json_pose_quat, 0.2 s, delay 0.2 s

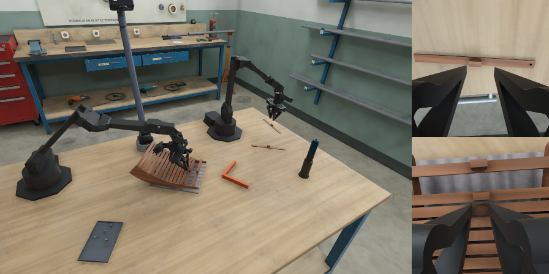R 303 94 54, 20 24 -95, 76 -65 0, 17. L 122 790 57, 0 0 -100, -99 14 0, 32. Camera 1048 -253 751, -72 43 -54, 49 87 4
{"right": {"position": [0.303, 0.094, 0.054], "rotation": [0.066, -0.896, -0.415, -0.140], "gripper": 0.017}, "left": {"position": [0.122, 0.790, 0.057], "rotation": [0.001, -0.656, 0.755, 0.002], "gripper": 0.032}}

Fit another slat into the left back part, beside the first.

{"right": {"position": [0.302, 0.094, 0.051], "rotation": [0.068, -0.896, -0.415, -0.139], "gripper": 0.012}}
